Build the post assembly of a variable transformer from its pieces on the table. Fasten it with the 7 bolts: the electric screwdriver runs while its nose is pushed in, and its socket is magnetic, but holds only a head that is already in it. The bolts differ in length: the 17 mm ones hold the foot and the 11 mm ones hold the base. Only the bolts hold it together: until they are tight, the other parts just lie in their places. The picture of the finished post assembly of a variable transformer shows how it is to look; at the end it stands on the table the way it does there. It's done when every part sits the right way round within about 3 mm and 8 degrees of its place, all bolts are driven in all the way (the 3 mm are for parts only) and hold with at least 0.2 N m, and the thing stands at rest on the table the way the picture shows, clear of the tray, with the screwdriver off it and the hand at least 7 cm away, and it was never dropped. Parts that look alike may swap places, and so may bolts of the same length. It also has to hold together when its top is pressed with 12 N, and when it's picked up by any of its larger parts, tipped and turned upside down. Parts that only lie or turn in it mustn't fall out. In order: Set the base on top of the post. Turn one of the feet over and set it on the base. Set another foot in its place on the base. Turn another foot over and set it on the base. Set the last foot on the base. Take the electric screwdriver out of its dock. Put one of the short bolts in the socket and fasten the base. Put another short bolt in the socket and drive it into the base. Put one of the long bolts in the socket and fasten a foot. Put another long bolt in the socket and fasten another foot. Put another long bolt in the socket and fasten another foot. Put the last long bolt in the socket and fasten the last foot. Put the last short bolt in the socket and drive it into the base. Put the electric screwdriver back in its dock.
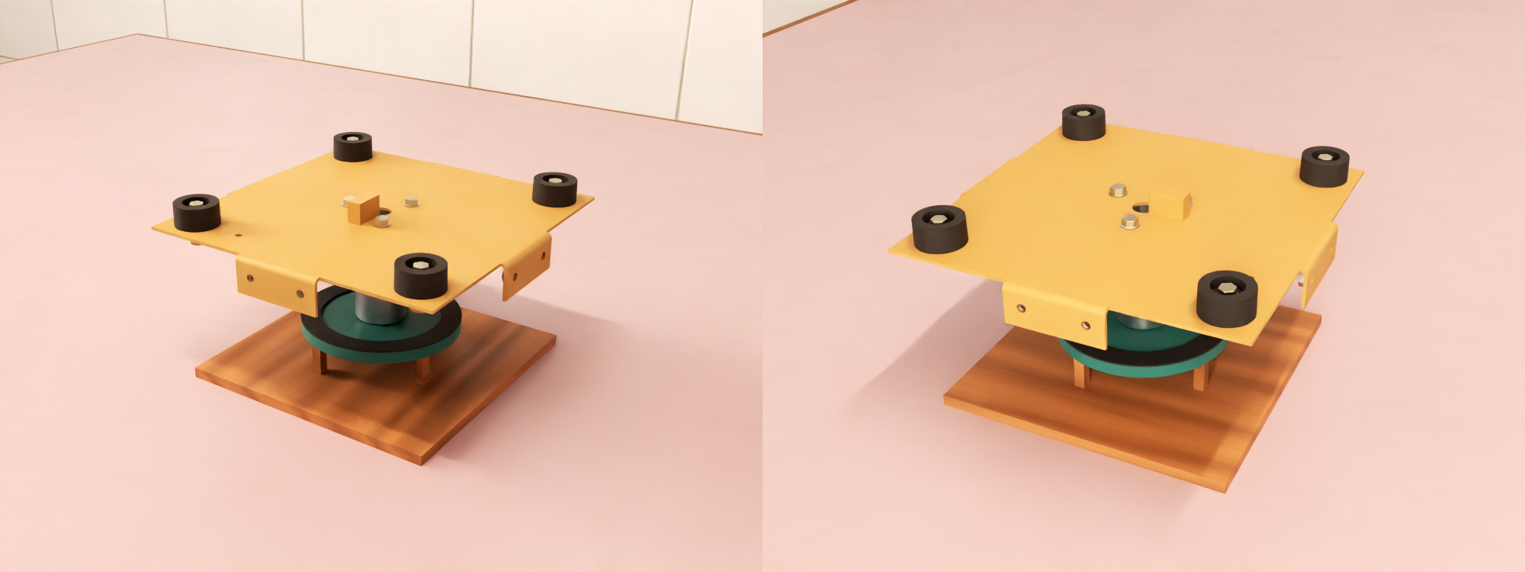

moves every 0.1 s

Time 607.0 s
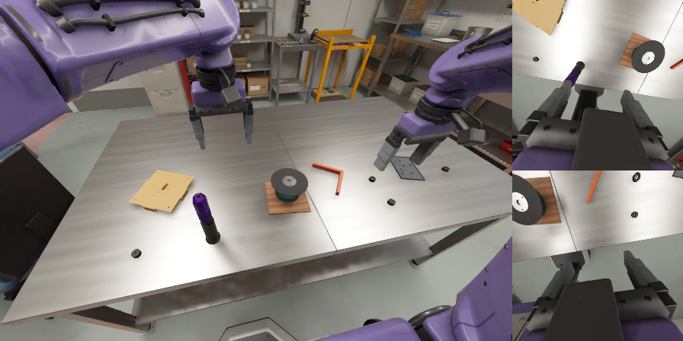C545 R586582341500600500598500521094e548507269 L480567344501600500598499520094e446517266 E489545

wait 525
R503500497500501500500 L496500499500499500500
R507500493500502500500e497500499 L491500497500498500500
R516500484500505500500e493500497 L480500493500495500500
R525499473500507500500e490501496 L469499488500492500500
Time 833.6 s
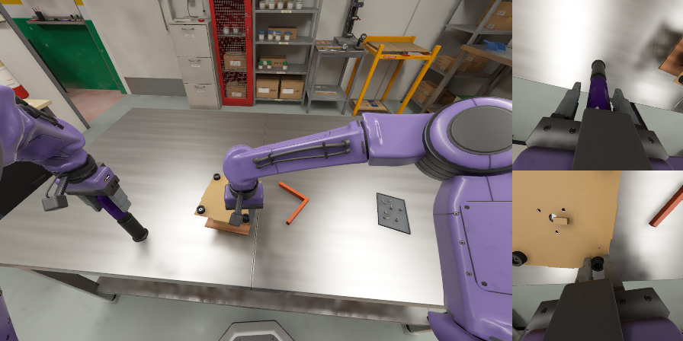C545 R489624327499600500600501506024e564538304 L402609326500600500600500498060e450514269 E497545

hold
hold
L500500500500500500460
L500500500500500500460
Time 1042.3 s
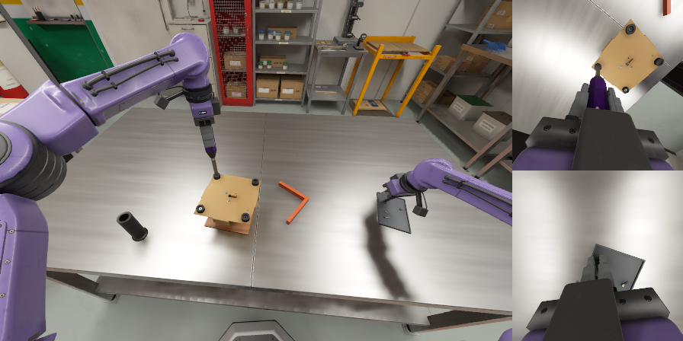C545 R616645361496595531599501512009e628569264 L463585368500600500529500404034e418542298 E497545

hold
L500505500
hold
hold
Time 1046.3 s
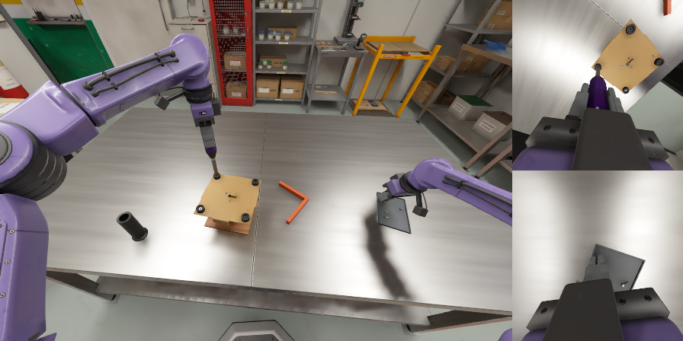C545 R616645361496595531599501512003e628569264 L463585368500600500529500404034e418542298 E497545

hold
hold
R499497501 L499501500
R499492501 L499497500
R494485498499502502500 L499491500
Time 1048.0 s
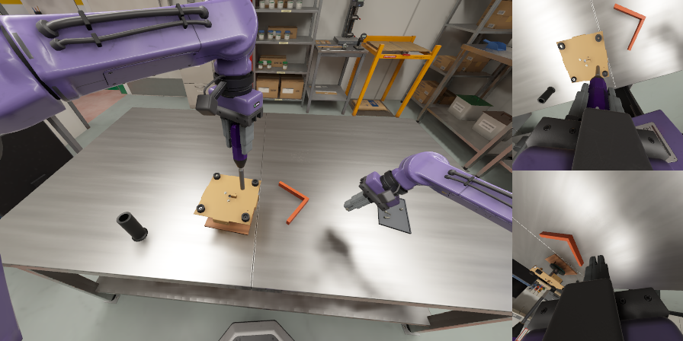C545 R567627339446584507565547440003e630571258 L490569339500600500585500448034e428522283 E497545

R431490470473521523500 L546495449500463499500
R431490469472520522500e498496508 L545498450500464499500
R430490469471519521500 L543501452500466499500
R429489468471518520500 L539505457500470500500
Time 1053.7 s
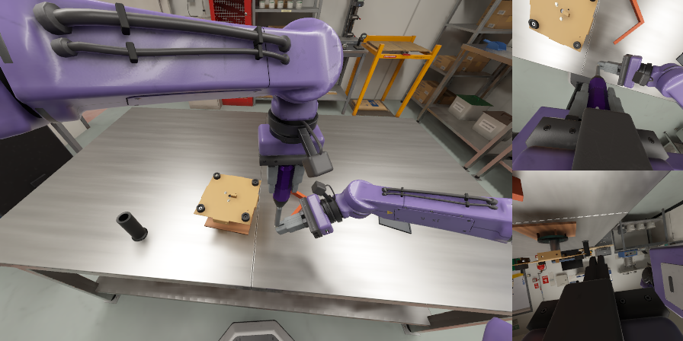C545 R511618316412545488514501401003e622562276 L511574316501600500600499503034e441512268 E497545

L500504500
L500503500
L500503500500502500500
L500501500500509500500
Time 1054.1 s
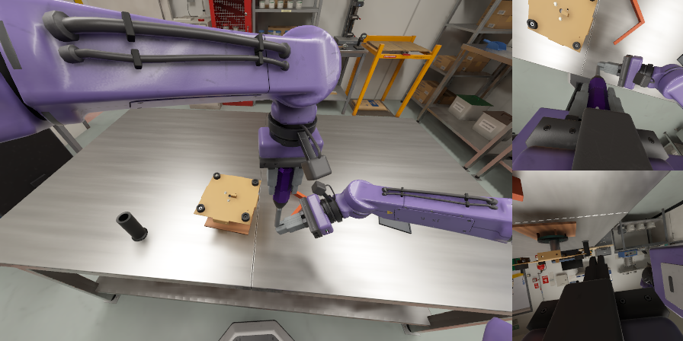C545 R511618316412545488514501401003e622562276 L511576316501600500600499503034e441512268 E497545

L500501500500516500500
L499500500500522500500
L499499500500525500500
L499499500500526500500
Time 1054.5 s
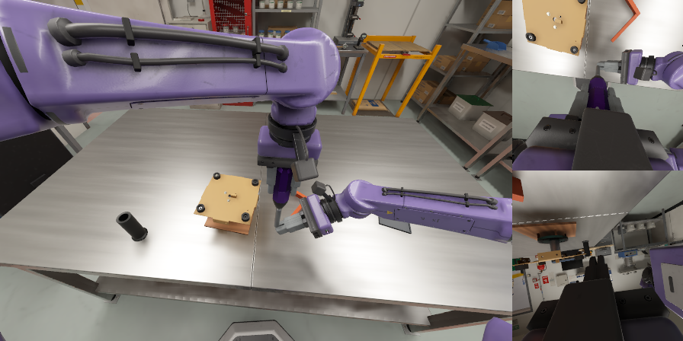C545 R511619316412545488514501401003e622562276 L511576316501600500599499484034e440513270 E497545

L499499500500526500500
L500499500500526500500e492507514
L500499499500526500500
L500499500500526500500
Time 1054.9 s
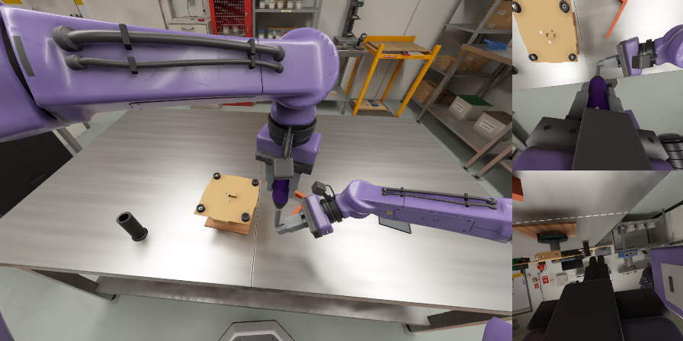C545 R511619316412545488514501401003e622562276 L511576316501600500590499457034e437515274 E497545

L500499500500526500500
L500499500500526500500
L500499500500526500500
L500499500500526500500e494509513
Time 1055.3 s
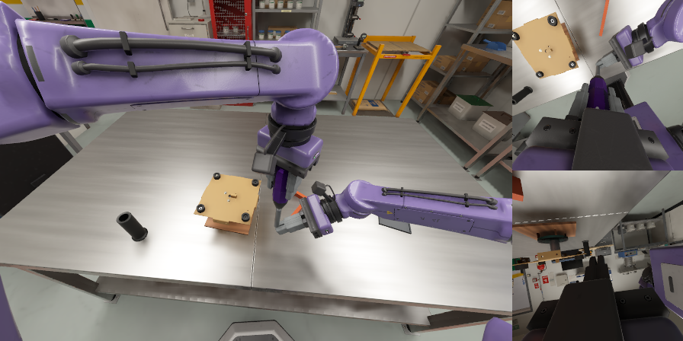C545 R511619316412545488514501401003e622562276 L512576316501600500575499434034e436517278 E497545

L500500500500526500500
L499500499500526500500
L499500499500525500500
L500499499500526500500
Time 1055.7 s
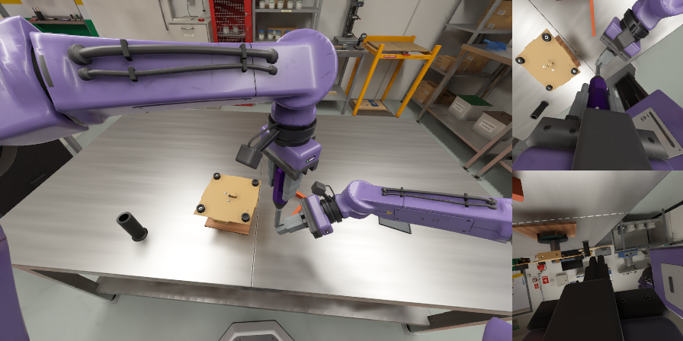C545 R511619316412545488514501401003e622562276 L511576316501600500554499416034e434520281 E497545

L500500499500524500500
L500500500500519500500
L500500500500513500500
L499501500500508500500
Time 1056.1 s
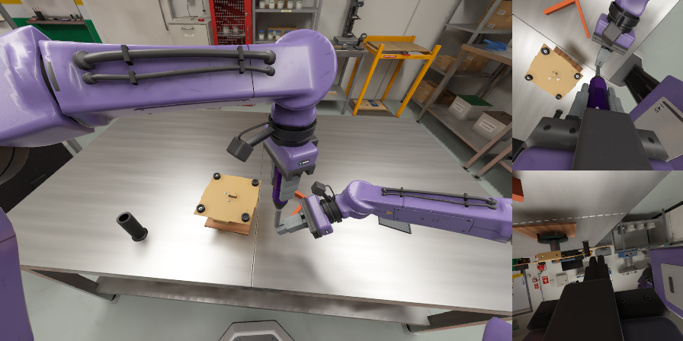C545 R511619316412546488514501401003e622562276 L511577315500600500534500406034e433522284 E497545

L499501499500505500500
hold
hold
hold
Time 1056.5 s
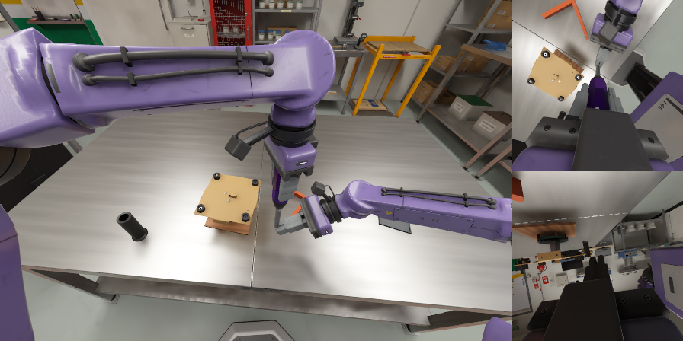C545 R511619316412546488514501401003e622562276 L511577315501600500529500404034e432522284 E497545

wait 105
L500500500
L500497500499499500500
L499493500499496500500e501500500
L500492499500487500500
L500493499500476500500
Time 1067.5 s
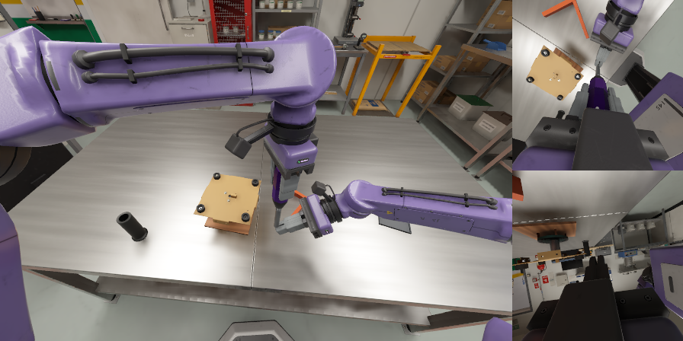C545 R511619316412545488514501401003e622562276 L511576315501600499533499406034e433522284 E497545

L500494500500463500500
L500494500500453500500e510485480
L500494500500447500500
L500494500501444500500
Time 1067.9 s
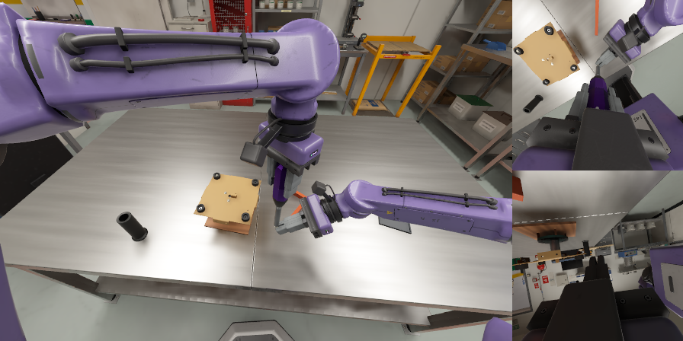C545 R511619316412545488514501401003e622562276 L511574316501600499570499429034e435518278 E497545

L500494500501445500500
L500494500501448500500e514487477
L500494500500455500500
L500495500500463500500
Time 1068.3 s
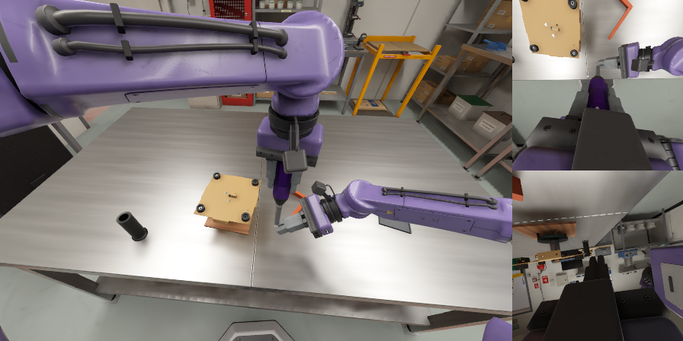C545 R511618316412545488514501401003e622562276 L511573316501600500597499477034e440513271 E497545

L500496500500473500500e506495491
L500497500500482500500
L500498500500490500500
hold
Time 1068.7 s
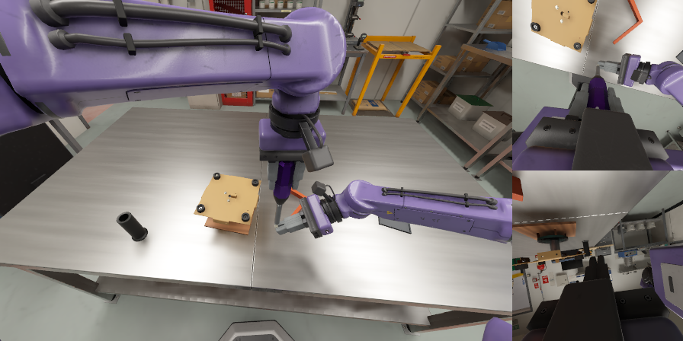C545 R511619316412545488514501401003e622562276 L511572316501600500600499502034e441512268 E497545

L499499500
hold
hold
hold
hold
R500500500
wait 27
L500500500
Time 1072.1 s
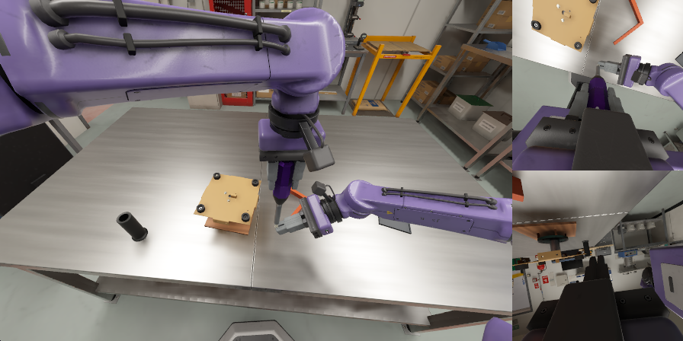C545 R511619316412545488514501401003e622562276 L511572316501600500600499503034e441512268 E497545

L500504500
L500507500
L500508499
L500507499
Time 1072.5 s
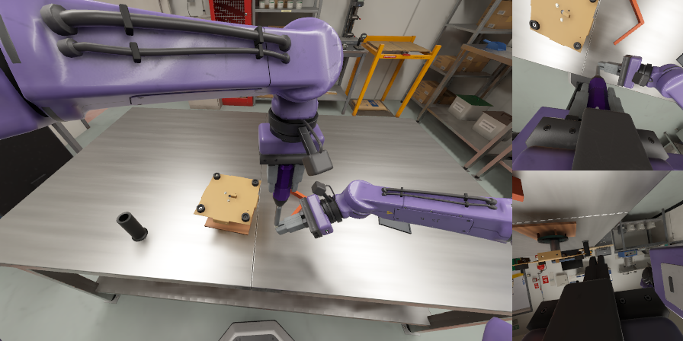C545 R511619316412545488514501401003e622562276 L511575316501600500600499503034e441512269 E497545

L500505499
L500504500
L500503500e498502504
L500502500500504500500
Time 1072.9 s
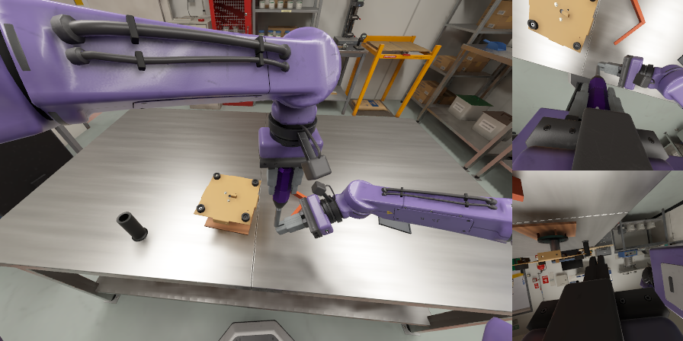C545 R511619316412545488514501401003e622562276 L511576317501600500600499503034e441512269 E497545

L500501499500511500500
L500500499500518500500
L500500499500523500500
L500500499500525500500
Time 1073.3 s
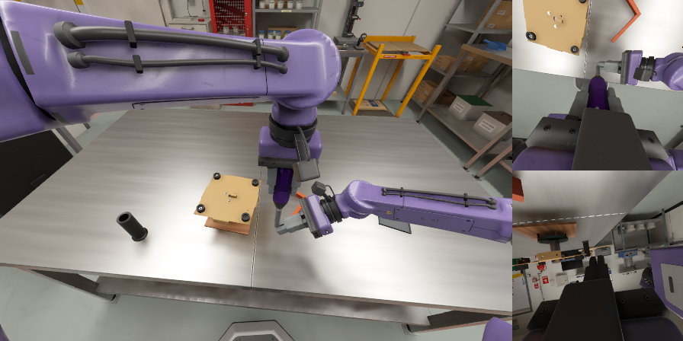C545 R511619316412546488514501401003e622562276 L511576316501600500599499485034e440513271 E497545

L500500500500526500500
L500500500500526500500
L499500500500526500500
L499500500500526500500e491508514
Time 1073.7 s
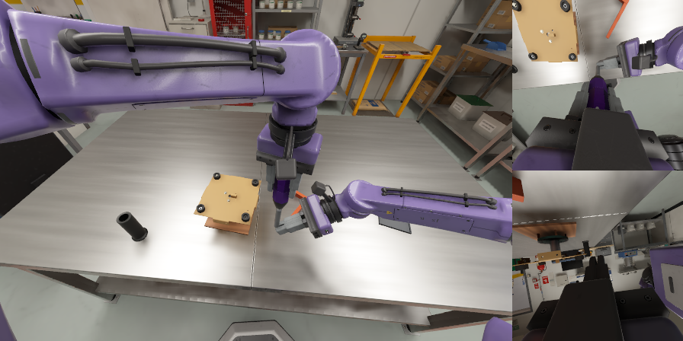C545 R511619316412546488514501401003e622562276 L512577316500600500591499458034e438515274 E497545

L499500500500526500500
L499500500500526500500
L499500500500526500500
L500500499500526500500
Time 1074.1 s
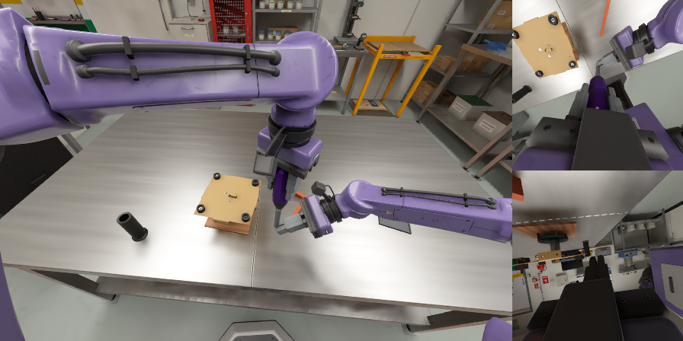C545 R511619316412545488514501401003e622562276 L512577316501600500576499435034e435518278 E497545

L500499499500526500500
L500498499500526500490
L500498500499526500490e494511513
L500498500500526500490
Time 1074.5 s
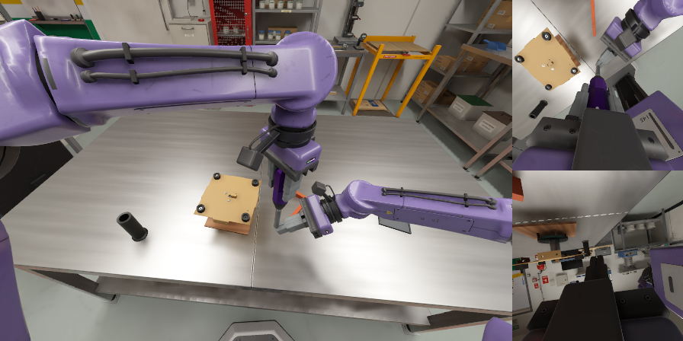C545 R511619316412545488514501401001e622562276 L512577316500600500555500416034e434520282 E497545

L500498500500526500490
L500499500500522500500
L499499500500517500500
L499499500500511500500
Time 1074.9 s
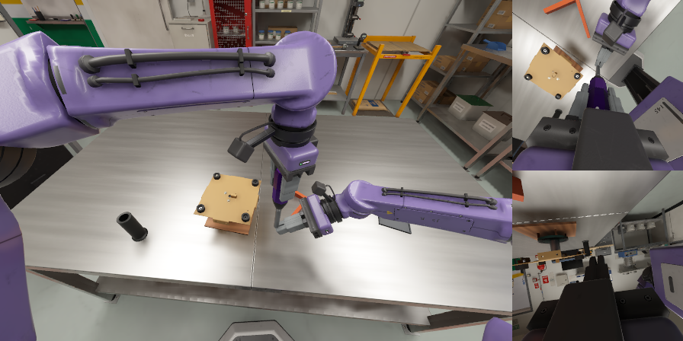C545 R511619316412545488514501401003e622562276 L511577315500600499534499406034e433523285 E497545

L500500500500507500500
L500500500500505500500
hold
hold
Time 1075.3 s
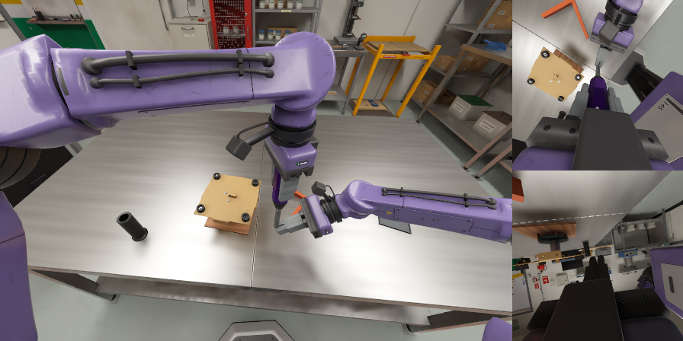C545 R511619316412545488514501401003e622562276 L511577315500600499529499404034e432524286 E497545

hold
hold
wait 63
R500499499500500500514
R500500499500500500511
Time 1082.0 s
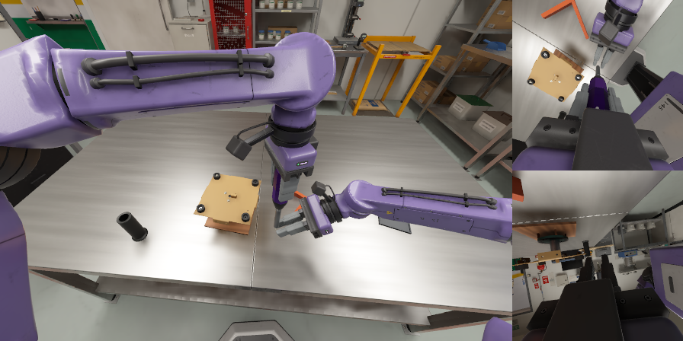C545 R511619316412545488514501401017e622562276 L511577316500600499529499404034e432524286 E497545

R501500500
R505501500 L496495499
R512500502 L492491499
R526501504500500497500 L480485501
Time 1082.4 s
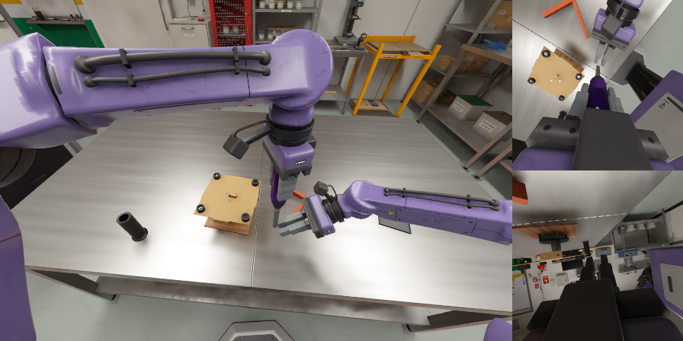C545 R513619316412545488514501401014e622562275 L510576315500600499529499404034e431523285 E497545

R541502507500499494500e513508474 L467482505e472499494
R556505511501500487500 L452481510
R566508515501500480496 L441484514
R572510517501501473500 L434488518
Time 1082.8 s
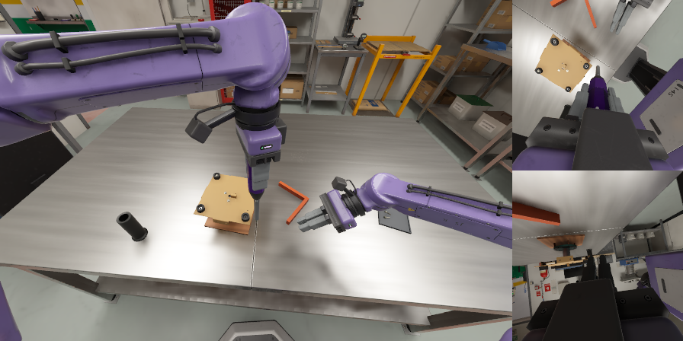C545 R530620320418557489514501401009e626564266 L496571319501600500529499404034e421523283 E497545

R575511517501501469500e507501478 L432491521e451511490
R578511517502501467500 L431495523
R580511518502501466500e505508487 L431499525
R581512519502502465500e503507493 L434504526
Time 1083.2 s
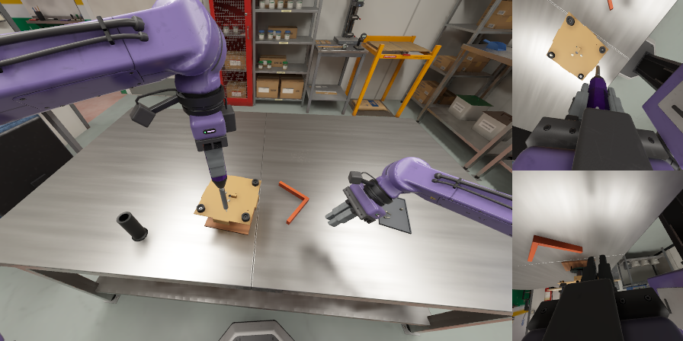C545 R553624325441580491513498401009e629566260 L475570326501600500529500404034e407527280 E497545

R581512520502502464500 L438509525
R581513521503503463500 L447513521
R581513521503503463500e496487505 L457517517
R581514521504502463500 L471516512
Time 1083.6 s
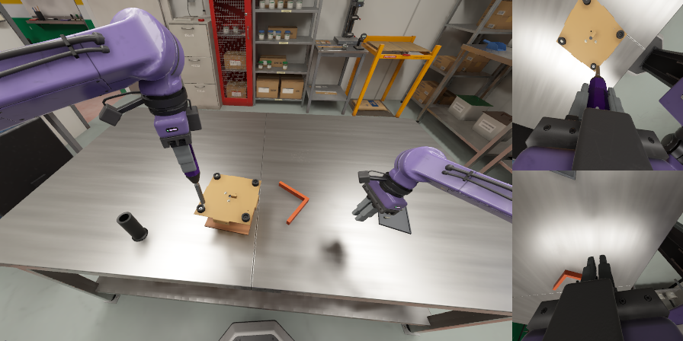C545 R578628332474596495509497400009e629565259 L459574332501600500529499404034e397532278 E497545

R582513521504502463500 L483514507
R580514521504502464500e494484511 L491509503
R577515519504502465500
R566517516504502469500
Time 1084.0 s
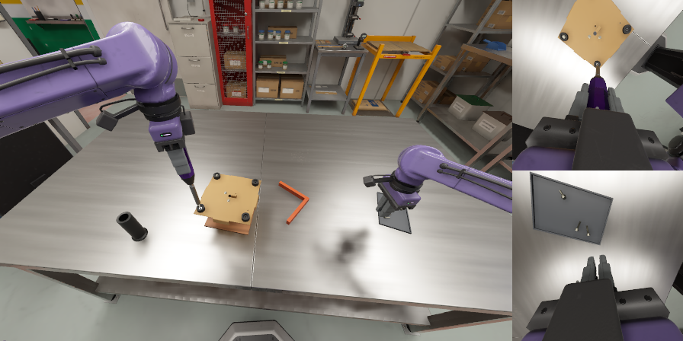C545 R601633338510599499506499400009e627561262 L456577333500600500529500404034e394535278 E497545

R554519513504501474500
R538517510503501482500
R524516506502500488500
R513511503
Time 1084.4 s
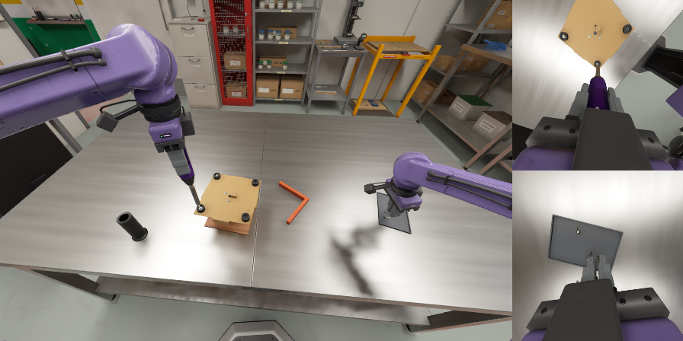C545 R613638341529596502504500400009e625559265 L456578333500600500529499404034e393535278 E497545

R506506501
hold
hold
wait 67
R501502499
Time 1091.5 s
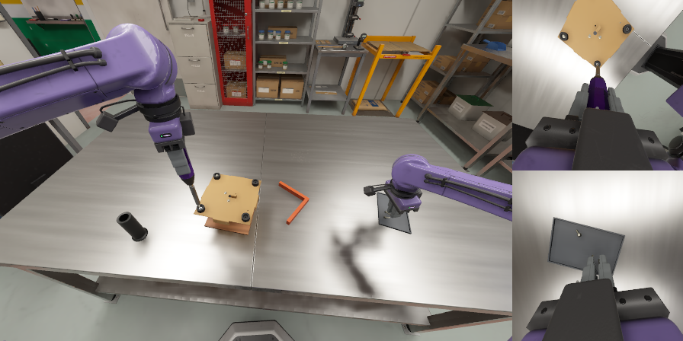C545 R614639342531595502505501400009e625558266 L456578333500600500529499404034e394535278 E497545

R501504499
R501506499
R501507499
R501508499
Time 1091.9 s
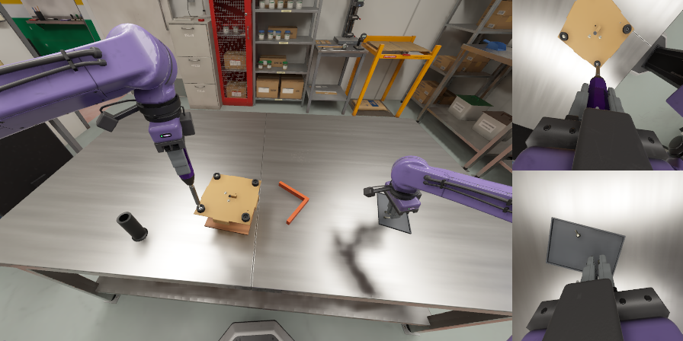C545 R614641341531595502505501400009e625559266 L456578333500600500529499404034e393535278 E497545

R501508499
R500508499
R500507499
R500506500
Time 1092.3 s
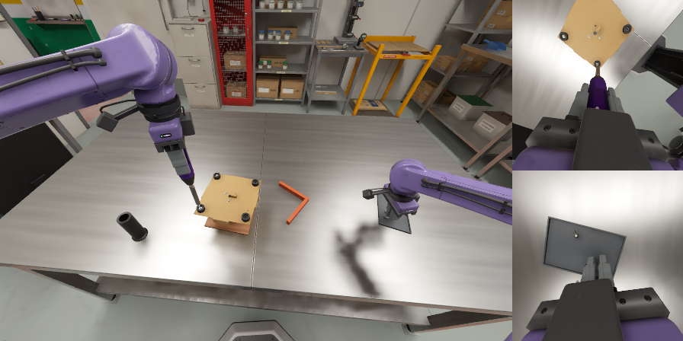C545 R615644341531595502505501400009e625559267 L456578333500600500529499404034e393535278 E497545

R500505500
R500505500
R500504499
hold
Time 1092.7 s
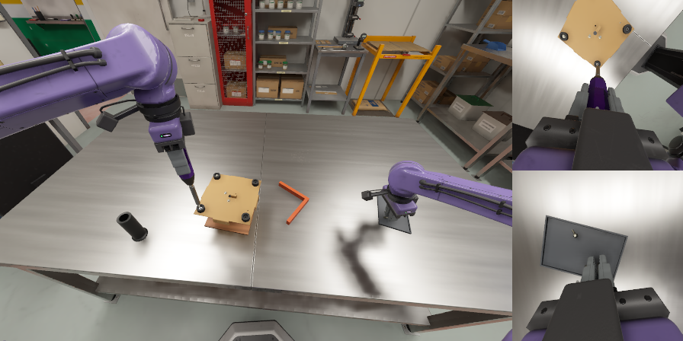C545 R615645341531595502505501400009e625559268 L456578333500600500529499404034e394535278 E497545

hold
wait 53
L501500500
L501502501
L501505502
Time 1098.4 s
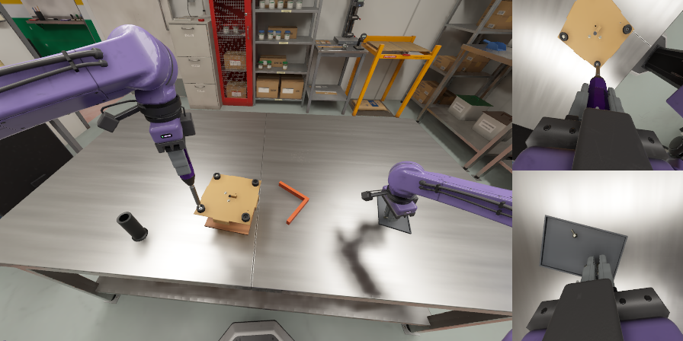C545 R615645341531595502505501400009e625559268 L456578334500600500529499404034e394535278 E497545

L500505502e498506504
L500505501
L500504500
L500503500
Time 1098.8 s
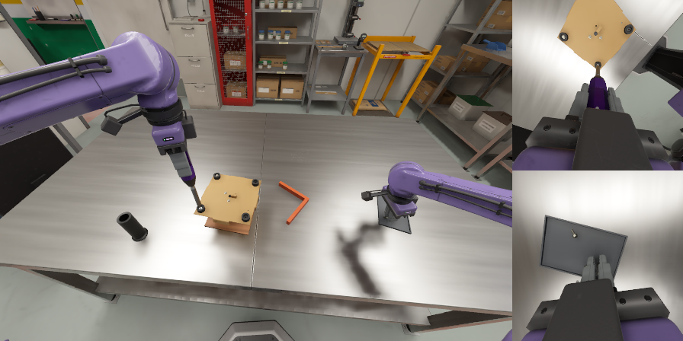C545 R615645341531595502505501400009e625559268 L456580334500600500529499404034e393537279 E497545

L500503500
L500503500
L500503499
L499502498
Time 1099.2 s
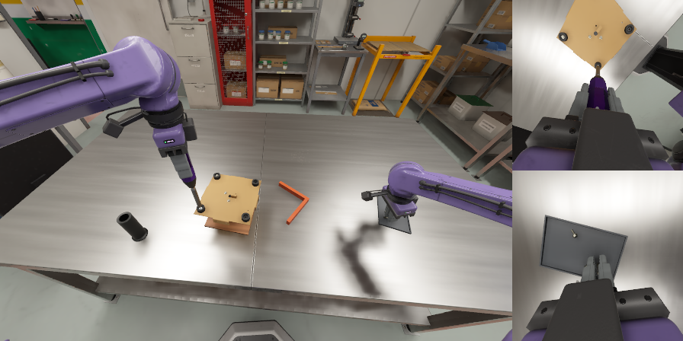C545 R615645341531595502505501400009e625559268 L456581334500600500529500404034e393538279 E497545

L499501498
L499501499
L500501499
L500502499
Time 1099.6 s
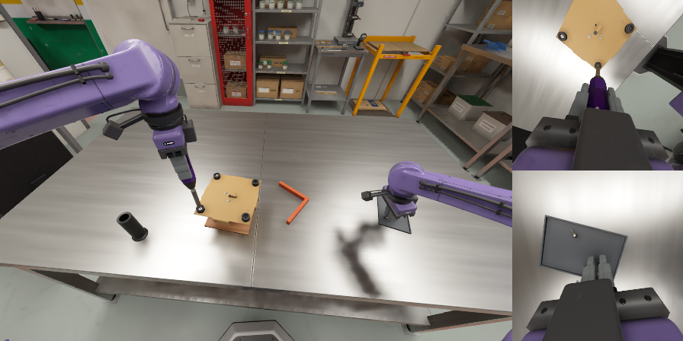C545 R615645341531595502505501400009e625559268 L456582334500600500529500404034e392538279 E497545

L500502499
L500503500
L500503500
L500503500
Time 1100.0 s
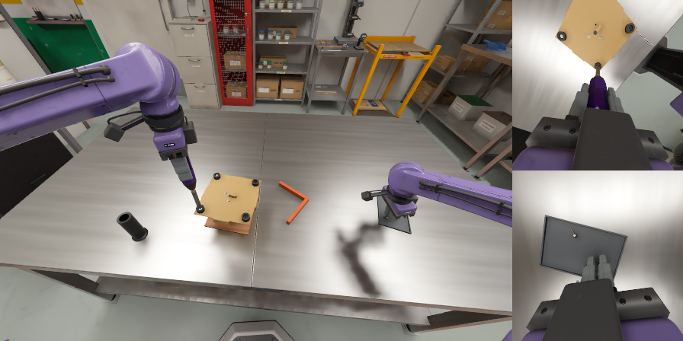C545 R615645341531595502505501400009e625559268 L456583334500600500529500404034e392538279 E497545

R500500500 L500499500
hold
hold
hold
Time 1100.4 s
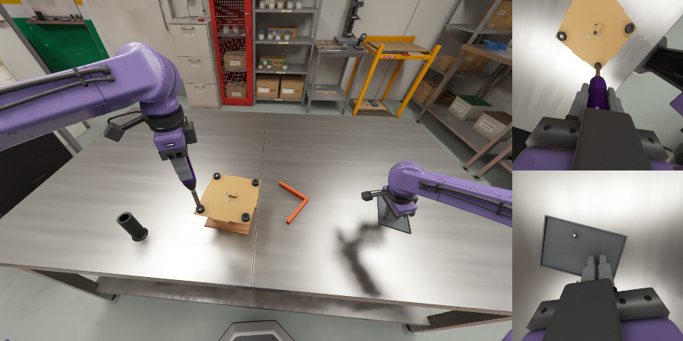C545 R614645341531595502505501400009e625559268 L456583334500600499529499404034e392538279 E497545

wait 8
L501498500
hold
hold
L501500499
L500501499
L500502499
L500502500
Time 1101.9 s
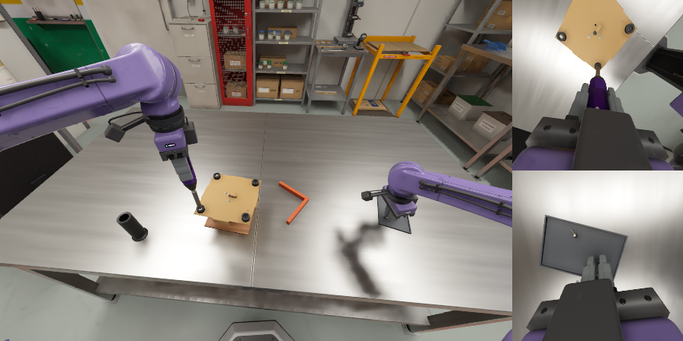C545 R614645341531595502505501400009e625559268 L456583334500600500529500404034e392538279 E497545

L500499500
hold
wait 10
L500501499
L500503499
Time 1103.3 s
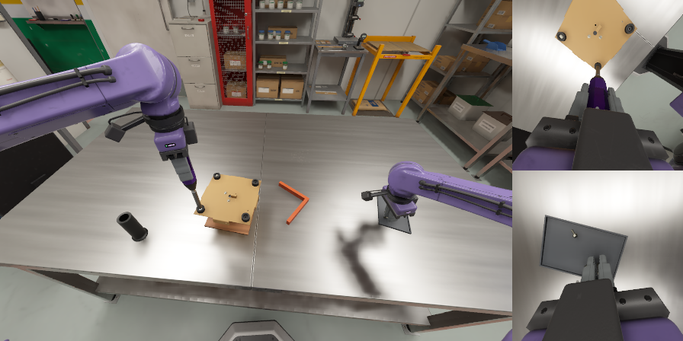C545 R614645341531595502505501400009e625559268 L456583334500600499529499404034e392538279 E497545

L500504500
L500506500
L500506501
hold
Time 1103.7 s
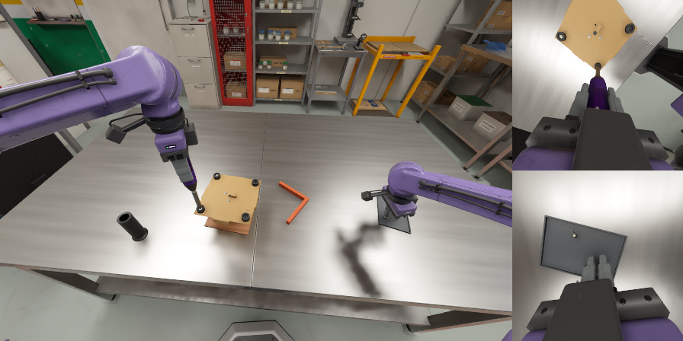C545 R614645341531595502505501400009e625559268 L456584334500600500529500404034e392538280 E497545

hold
hold
L499504500
hold
